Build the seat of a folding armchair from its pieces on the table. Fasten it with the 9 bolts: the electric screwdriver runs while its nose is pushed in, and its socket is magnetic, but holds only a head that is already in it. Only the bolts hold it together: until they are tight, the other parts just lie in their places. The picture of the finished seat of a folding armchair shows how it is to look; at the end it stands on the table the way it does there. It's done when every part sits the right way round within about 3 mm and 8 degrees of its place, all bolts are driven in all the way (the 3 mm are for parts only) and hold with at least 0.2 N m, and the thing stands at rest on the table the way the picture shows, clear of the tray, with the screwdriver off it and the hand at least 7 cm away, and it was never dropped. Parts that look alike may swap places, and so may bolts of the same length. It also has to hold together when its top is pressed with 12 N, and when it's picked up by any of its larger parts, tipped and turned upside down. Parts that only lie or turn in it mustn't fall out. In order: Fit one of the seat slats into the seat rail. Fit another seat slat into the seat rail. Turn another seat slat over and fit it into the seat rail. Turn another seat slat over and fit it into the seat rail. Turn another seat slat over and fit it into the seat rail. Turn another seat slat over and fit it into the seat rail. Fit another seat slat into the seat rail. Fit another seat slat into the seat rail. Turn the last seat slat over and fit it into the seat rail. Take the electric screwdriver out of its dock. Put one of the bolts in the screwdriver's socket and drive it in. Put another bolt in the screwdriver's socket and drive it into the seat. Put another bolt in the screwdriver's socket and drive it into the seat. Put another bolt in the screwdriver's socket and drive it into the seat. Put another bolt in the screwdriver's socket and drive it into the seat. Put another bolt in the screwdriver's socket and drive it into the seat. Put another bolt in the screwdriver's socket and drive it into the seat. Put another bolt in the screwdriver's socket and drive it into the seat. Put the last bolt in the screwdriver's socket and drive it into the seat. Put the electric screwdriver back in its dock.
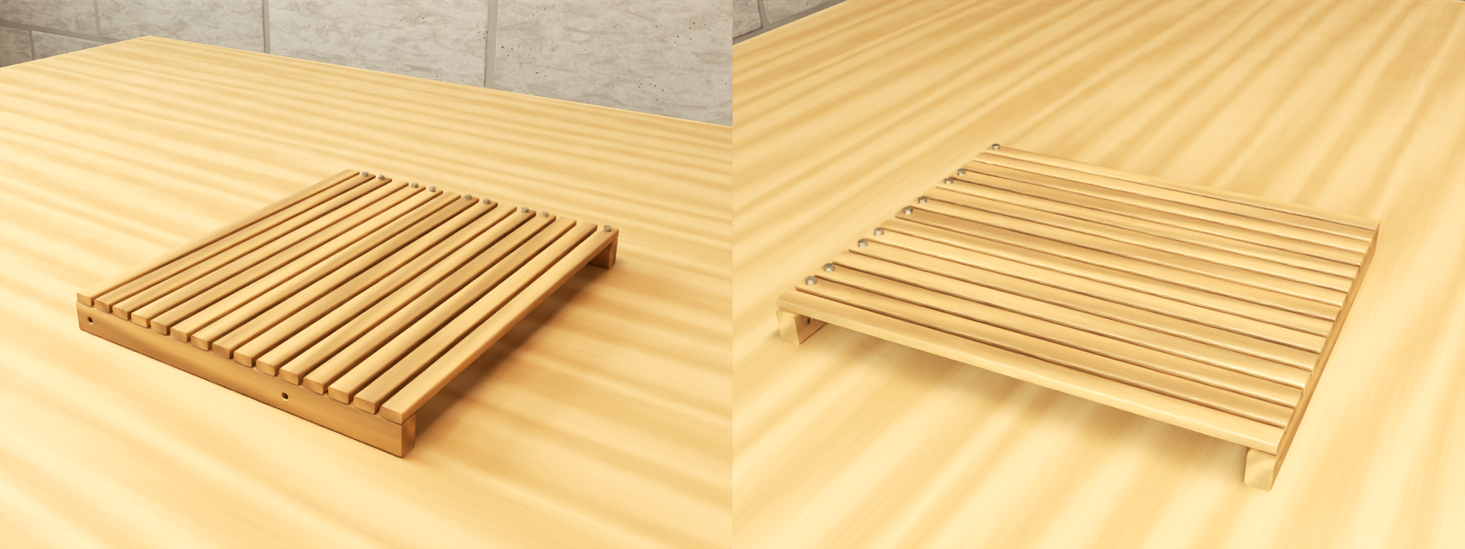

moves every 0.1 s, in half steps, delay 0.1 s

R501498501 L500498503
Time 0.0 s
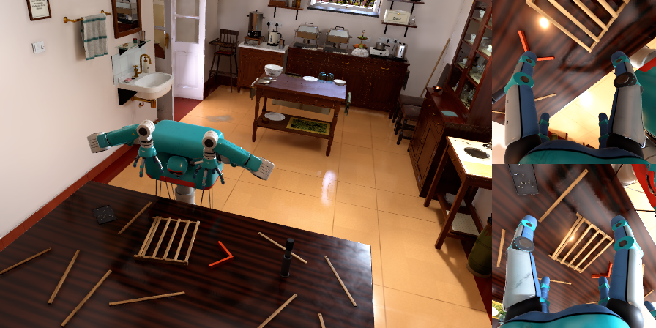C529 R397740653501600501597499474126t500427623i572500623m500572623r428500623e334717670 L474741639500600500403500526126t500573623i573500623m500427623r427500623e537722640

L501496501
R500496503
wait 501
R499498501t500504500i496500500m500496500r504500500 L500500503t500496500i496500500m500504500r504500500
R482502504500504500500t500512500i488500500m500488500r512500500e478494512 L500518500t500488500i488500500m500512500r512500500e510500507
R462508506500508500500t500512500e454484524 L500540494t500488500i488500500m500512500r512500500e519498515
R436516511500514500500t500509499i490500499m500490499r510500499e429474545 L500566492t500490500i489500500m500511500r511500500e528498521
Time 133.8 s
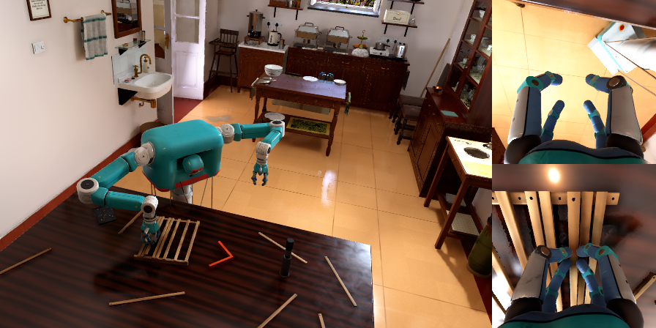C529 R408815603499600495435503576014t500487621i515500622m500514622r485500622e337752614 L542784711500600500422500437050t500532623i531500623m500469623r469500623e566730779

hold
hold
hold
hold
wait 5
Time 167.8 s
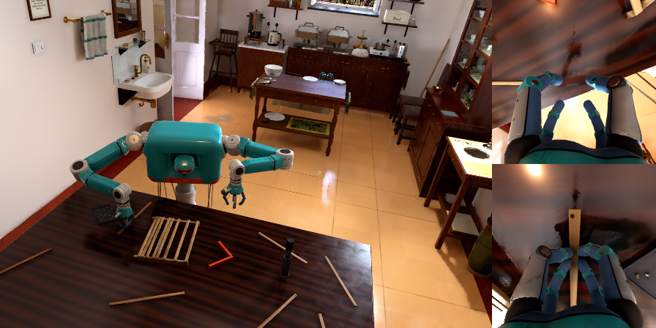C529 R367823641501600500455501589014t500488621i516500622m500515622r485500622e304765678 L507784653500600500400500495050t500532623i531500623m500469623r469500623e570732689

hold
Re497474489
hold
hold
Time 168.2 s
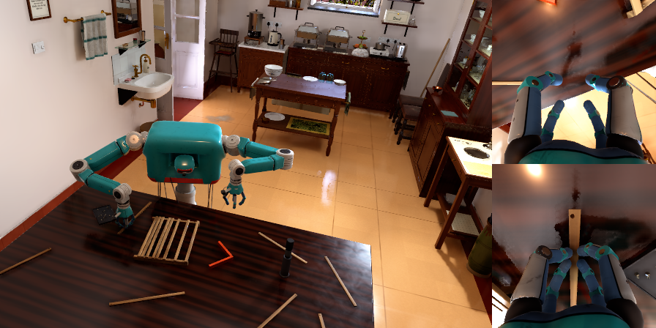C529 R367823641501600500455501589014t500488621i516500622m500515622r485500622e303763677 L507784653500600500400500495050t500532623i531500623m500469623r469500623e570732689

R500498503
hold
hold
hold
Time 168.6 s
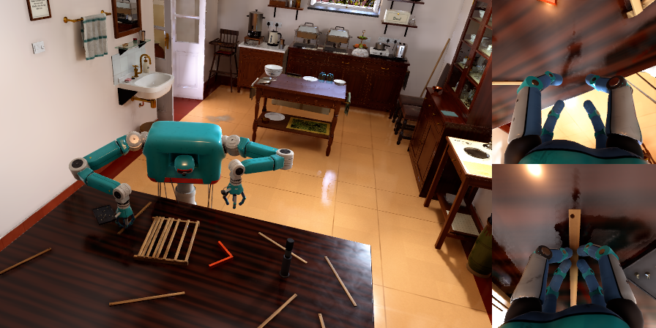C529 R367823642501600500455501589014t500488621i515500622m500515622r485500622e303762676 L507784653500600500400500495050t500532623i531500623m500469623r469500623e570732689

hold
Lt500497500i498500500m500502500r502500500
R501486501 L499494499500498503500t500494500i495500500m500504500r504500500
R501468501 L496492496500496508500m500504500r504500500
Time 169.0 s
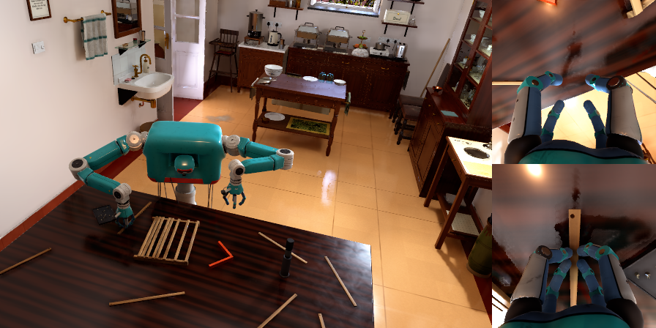C529 R367823642501600500455501589014t500488621i515500622m500515622r485500622e303762676 L507784653500600500400500495049t500531623i531500623m500469623r469500623e570732689

R500456500500502500500 L492490491498494513500t500496500i495500500m500504500r504500500
R503454503500506500500 L490488490500492517500t500495498i494500498m500506498r506500498
R508456503500518500500 L489486486501490521500t500489496i485500495m500515495r515500495
R514462503500532500500 L486484483501488524500t500485493i480500491m500520491r520500491
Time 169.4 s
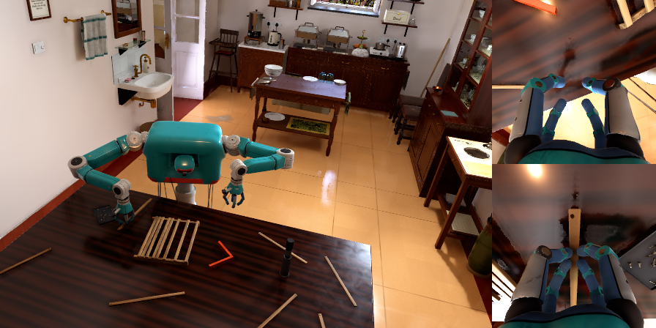C529 R367816642501600500457500590014t500488621i515500622m500515622r485500622e302758675 L505783651492600499401492490037t500524623i525500623m500474623r474500623e571732690

R523466503500552500500 L486482480501486527500t500504502i504500502m500497502r497500502
R531466507500574500500 L486482480502486528500t500509504
R537466507500586500500 L485482478502486528500i512500505
R539468507500588500500 L485484478503488527500
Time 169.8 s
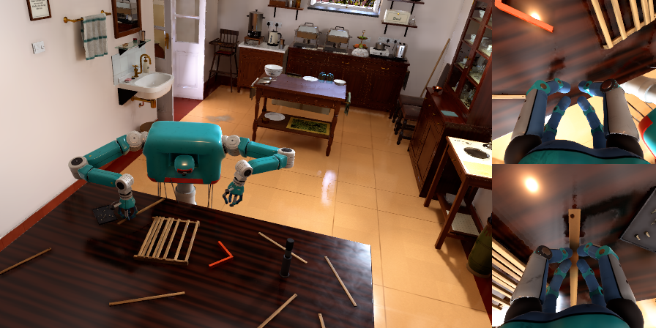C529 R371810642501600500486500599014t500488621i515500622m500515622r485500622e305758672 L502780648475597499405475482022t500519621i516500620m500484620r484500620e572733693

R538470508501590499500 L484482477503488527500
R537470510501590499500e528494471 L482482478503488527500
R538468508501588501500e526480467 L485482478503488527500
R539468510501588501500e528470465 L487482477505488528500
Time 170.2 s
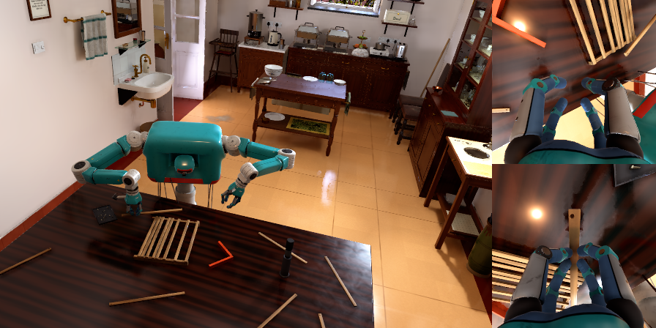C529 R380803644501600500557499582014t500488621i515500622m500515622r485500622e311759666 L498777642454589498415455471036t500524623i524500623m500476623r476500623e573735695

R538468508500590500500e528472468 L487482477506488530500
R537468510500590500500e526468470 L485482481508488529500
R537466510500590500500 L485484481506490527500
R538466508500590500500e532476473 L484484480506490527500
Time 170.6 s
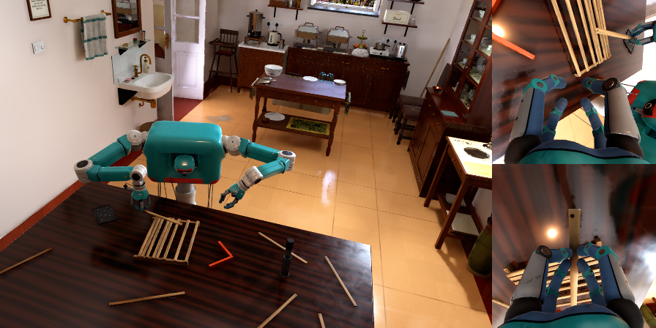C529 R388796646501600501596499529014t500488621i515500622m500515622r485500622e318753659 L494773637436577497430440462036t500524623i524500623m500476623r476500623e573738695

R537468510501588499500e530466474 L484484480508490529500
R537468510500586497500 L484484480509492527500
R537468507502576493500 L484484480509492527500
R534468507503564486500 L482482481511492529500
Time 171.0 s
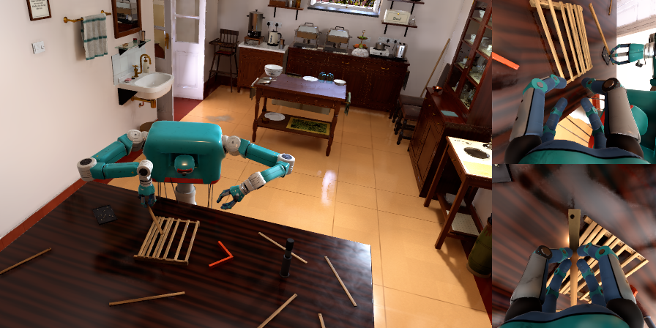C529 R396790648501600501594499465014t500488621i515500622m500515622r485500622e325747653 L491770632422562496446430453036t500524623i524500623m500476623r476500623e572744694

R534468507505544473500 L482482481511492529500
R534468509505526465500 L482482481511494529500
R531468509504512458500 L482482481511494529500
R531468507503504453500e468538527 L482484481511494529500
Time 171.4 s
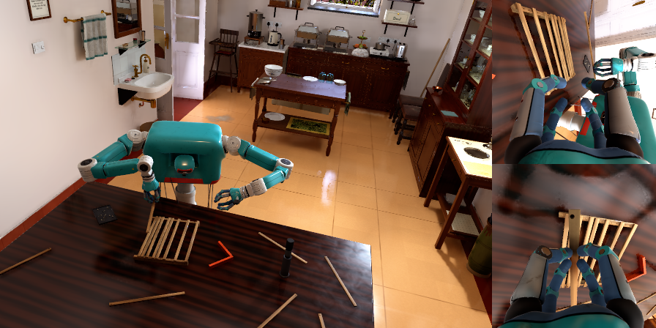C529 R404784649519598502574487434014t500488621i515500622m500515622r485500622e324748654 L487766627411545495465424445036t500524623i524500623m500476623r476500623e570750692

R531470507501500452500 L482484481511496529500
R531470507503500451500 L484484480512496527500
R532470505503500451500 L484482480512496527500
R532470505501500452500 L479482481511496526500
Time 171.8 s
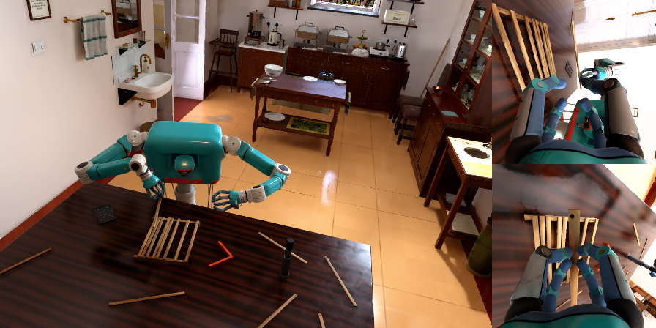C529 R412777650552585504564464432014t500488621i515500622m500515622r485500622e318757660 L483763622403525495483424438036t500524623i524500623m500476623r476500623e567758689

R532470508501500452500 L475484482509498524500
R532472508503500451500 L474488484509500521500
R532472508503500451500 L466490488508500517500
R534472507501500452500 L458490490505498511500
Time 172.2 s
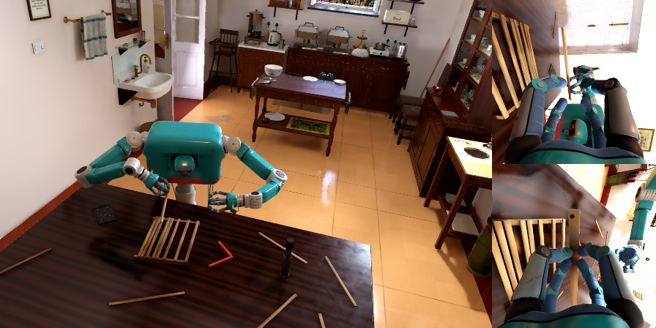C529 R419771651576565505549447431014t500487621i515500622m500515622r485500622e315768667 L478760619401509495497427432036t500524623i524500623m500476623r476500623e562765685

R535472508501500452500 L454492492503498509500
R535472508503500451500 L451494494503500506500e477506478
R532472508501500452500 L448496494
R531472507501500455500 L445496497
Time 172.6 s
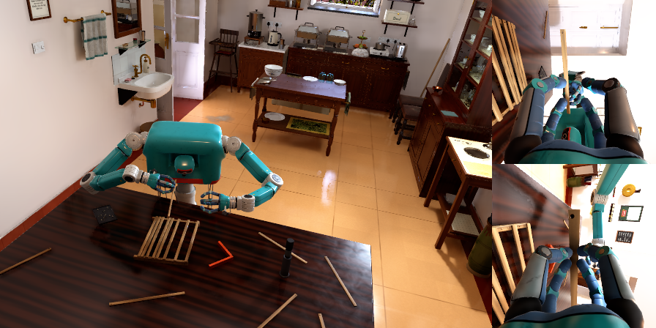C529 R428764653596528506524433430014t500487621i515500622m500515622r485500622e318783675 L468759616400500495503430429036t500524623i524500623m500476623r476500623e557768681

R525476506501500463500 L450498500
R520482506501500475500 L459496500
R510488505500502486500 L470496501
L479496501
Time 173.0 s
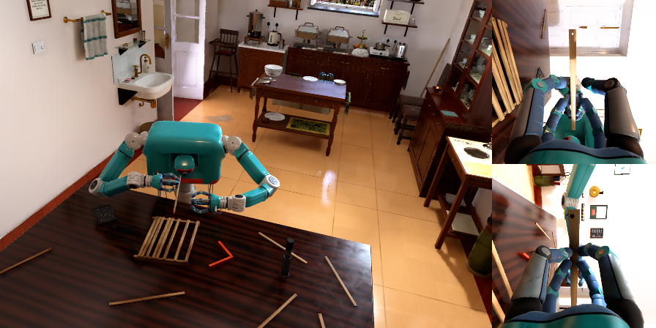C529 R433759653600501506505430429014t500487621i515500622m500515622r485500622e325794681 L457759615400500495504430429036t500524623i524500623m500476623r476500623e552769676

L489496503
hold
L499496501
hold
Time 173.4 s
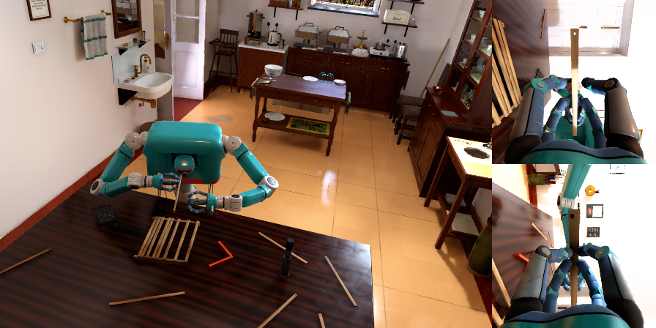C529 R433758654600499505503430429014t500487621i515500622m500515622r485500622e326795682 L454759615400500495504430429036t500524623i524500623m500476623r476500623e550769675

hold
hold
hold
hold
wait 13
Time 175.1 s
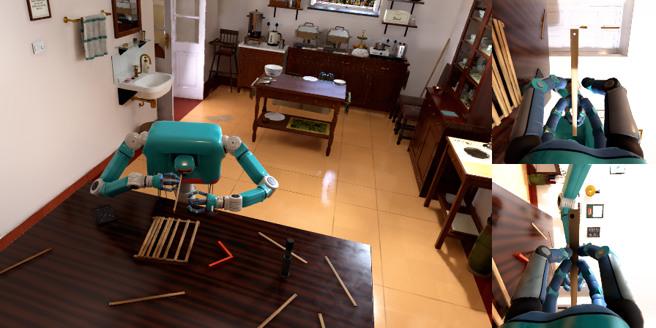C529 R433758654600499505503430429014t500487621i515500622m500515622r485500622e326795682 L454759615400500495504430429036t500524623i524500623m500476623r476500623e550769675

hold
hold
hold
hold
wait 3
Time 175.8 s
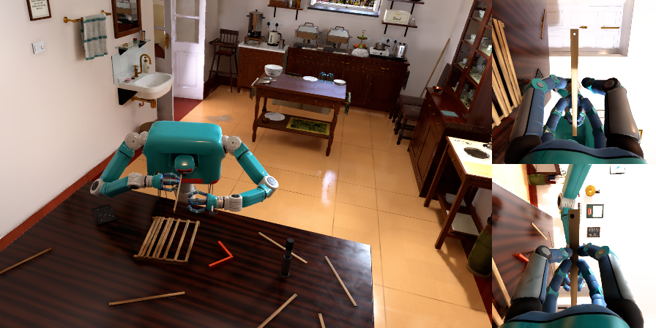C529 R433758654600499505503430429014t500487621i515500622m500515622r485500622e326795682 L454759615400500495504430429036t500524623i524500623m500476623r476500623e550769675

hold
hold
hold
hold
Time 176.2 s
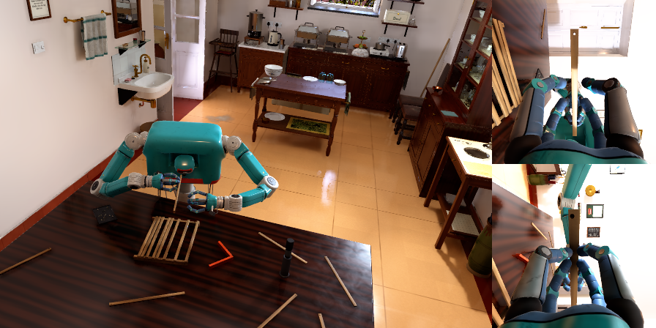C529 R433758654600499505503430429014t500487621i515500622m500515622r485500622e326795682 L454759615400500495504430429036t500524623i524500623m500476623r476500623e550769675

hold
hold
hold
hold
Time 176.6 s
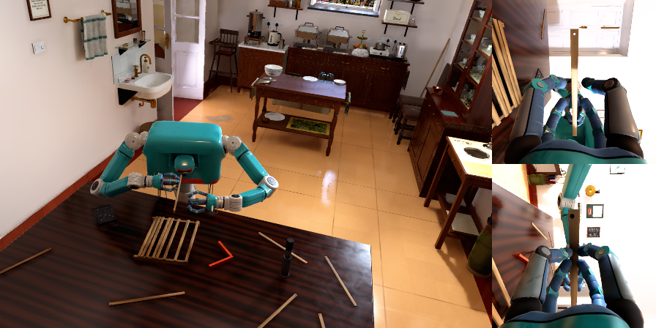C529 R433758654600499505503430429014t500487621i515500622m500515622r485500622e326795682 L454759615400500495504430429036t500524623i524500623m500476623r476500623e550769675

hold
L494496503
L480496499
L465496498
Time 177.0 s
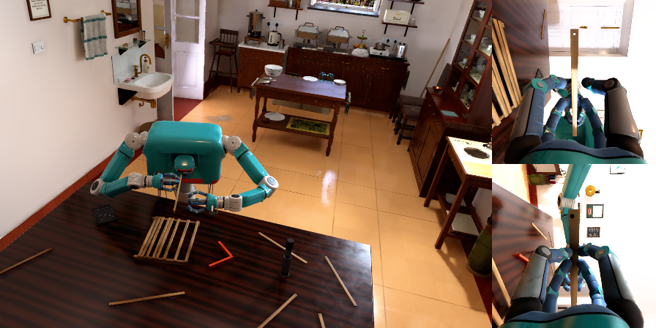C529 R433758654600499505503430429014t500487621i515500622m500515622r485500622e326795682 L454759615400500495504430429036t500524623i524500623m500476623r476500623e550769675

L453496497500502500500
L453494497
L462494498
L470494501
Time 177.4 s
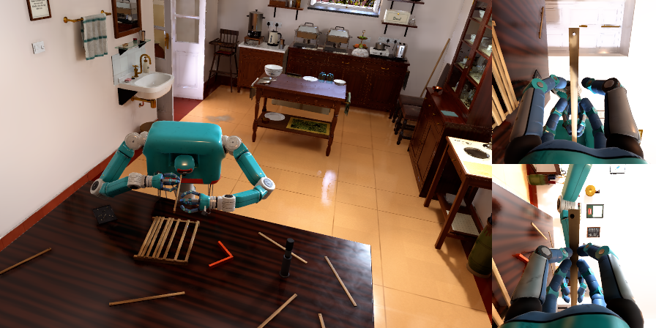C529 R433758654600499505503430429014t500487621i515500622m500515622r485500622e326795682 L445759614400500496503430429036t500524623i524500623m500476623r476500623e545769671

L476496501500500500500
L480496502
hold
hold
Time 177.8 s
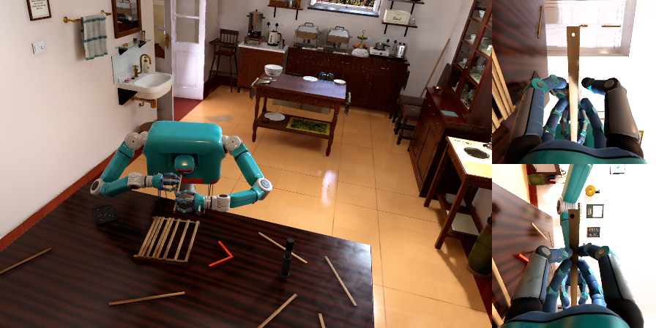C529 R433758654600499505503430429014t500487621i515500622m500515622r485500622e326795682 L440759614400500496503430429036t500524623i524500623m500476623r476500623e541769668

Lt500497500i498500500m500502500r502500500
Lt500494500i490500500m500510500r510500500
Lm500510500r510500500
Lt500494500i495500500m500505500r505500500
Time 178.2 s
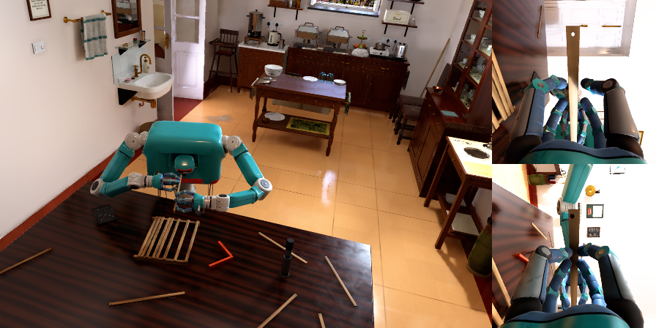C529 R433758654600499505503430429014t500487621i515500622m500515622r485500622e326795682 L439759614400500496503430429030t500522623i522500623m500478623r478500623e541769668

L499496501t500494500i499500500m500501500r502500500
Lt500497499i495500498m500505498r505500498
Lt500499498m500506497
Li494500497
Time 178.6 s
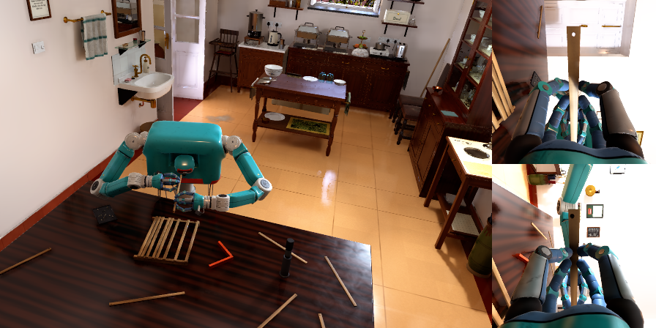C529 R433758654600499505503430429014t500487621i515500622m500515622r485500622e326795682 L439759614400500496503430429021t500517624i518500624m500482624r483500624e541769668

Li495500498
Li496500498m500504498
hold
hold
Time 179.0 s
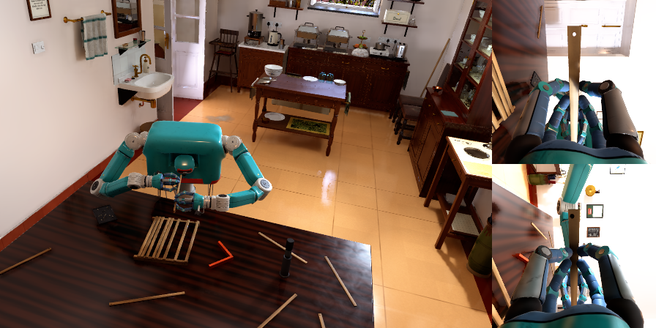C529 R433758654600499505503430429014t500487621i515500622m500515622r485500622e326795682 L439759614400500496503430429021t500518623i516500623m500483623r483500623e541769668

Lm500504499r504500498
hold
Rt500513492i478500486m500478486r522500485 Lt500494498i490500496m500510496r510500495
Rr523500485 Lt500488494i482500490m500518490r519500490
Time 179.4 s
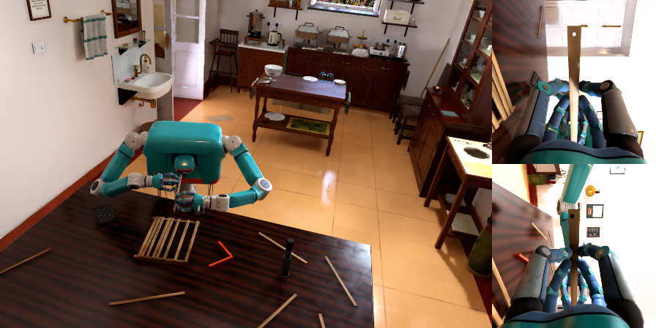C529 R433758654600499505503430429014t500487621i515500622m500515622r485500622e326795682 L439759614400500496503430429021t500518623i517500623m500483623r483500623e541769668

Rt500510494i481500488m500481488r520500488 Lt500484491i476500485m500524485r525500485
Rt500500498i493500495m500493495r507500495 Lm500524485r524500485
Rt500488502i508500500m500509500r491500500
Rt500484502i514500501m500514501r486500501 Lm500523486
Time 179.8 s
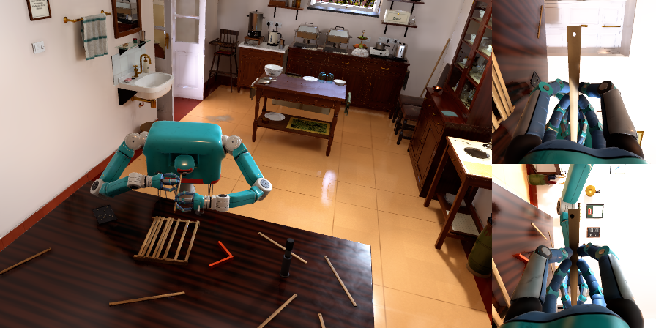C529 R433758654600499505503430429014t500487621i515500622m500515622r485500622e326795682 L439759614400500496503430429017t500515622i515500622m500485622r485500622e541769668

Rt500484503i516500502m500516502r484500502
Rt500493501i509500501m500509501r491500501
hold
hold
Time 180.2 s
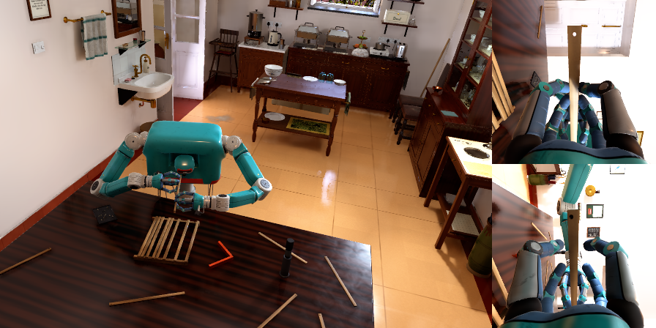C529 R433758654600499505503430429045t500471623i529500623m500529623r471500623e326795682 L439759614400500496503430429017t500515622i515500622m500485622r485500622e541769668

hold
hold
hold
hold
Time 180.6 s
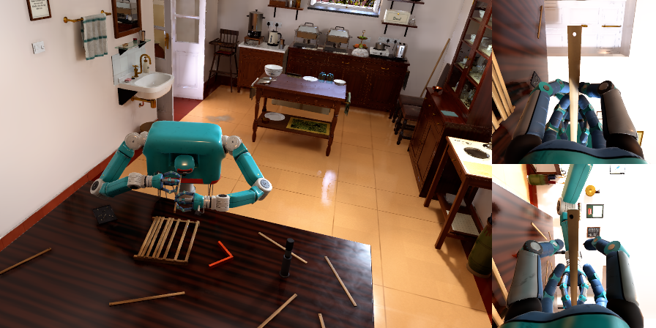C529 R433758654600499505503430429046t500471623i529500623m500530623r471500623e326795682 L439759614400500496503430429017t500515622i515500622m500485622r485500622e541769668

hold
hold
hold
hold
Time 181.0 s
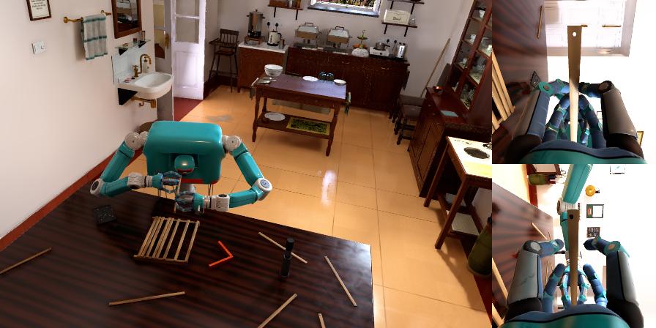C529 R433758654600499505503430429046t500471623i529500623m500530623r471500623e326795682 L439759614400500496503430429017t500515622i515500622m500485622r485500622e541769668

hold
hold
hold
Lt500486493
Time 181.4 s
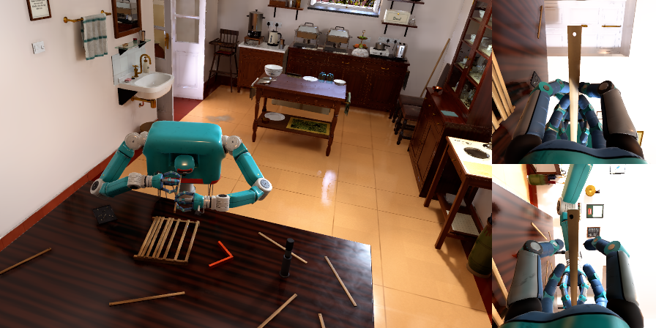C529 R433758654600499505503430429046t500471623i529500623m500530623r471500623e326795682 L439759614400500496503430429017t500515622i515500622m500485622r485500622e541769668

R496498501
R477498502 Li478499487
R455498502 Lt500486492i478499487
R431498499500498503500 Li478499487r524499485
